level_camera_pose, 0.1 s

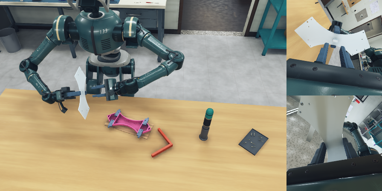R -366 886 891, 96 -26 -12, 27 68 68, 46. L -288 866 878, -96 26 13, -9 -69 72, 31. Base. Camera 1123, -3 72 70, 100 4 0
R409721473596474488527568568046 L428717470404526513491431572031 B500500500

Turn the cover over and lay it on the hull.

R409721473596474488527568568041 L421718471
